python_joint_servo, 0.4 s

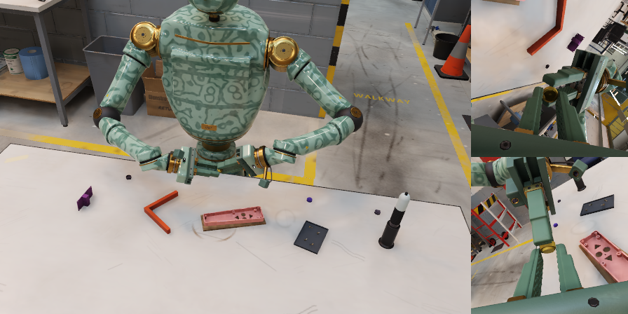R joints 49 23 -61 91 132 -60 -39, 419 79 910, -22 95 -23, 94 14 -31, 19. L joints 47 56 -55 113 128 -57 63, 416 103 921, -1 -89 -46, 34 -44 83, 18. Torso joints 297. Base. Camera 1409 266 1739, -79 -10 -61, -16 99 5
right.servo_j([0.859, 0.401, -1.061, 1.584, 2.297, -1.055, -0.688])
right.gripper.move(0.019)
left.servo_j([0.814, 0.976, -0.967, 1.978, 2.241, -0.993, 1.091])
left.gripper.move(0.018)
torso.move(0.297)
base.move(0.000, 0.000, 0.000)

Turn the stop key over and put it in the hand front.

right.servo_j([0.861, 0.400, -1.061, 1.583, 2.297, -1.056, -0.686])
right.gripper.move(0.035)
left.servo_j([0.814, 0.976, -0.967, 1.977, 2.240, -0.993, 1.092])
left.gripper.move(0.015)
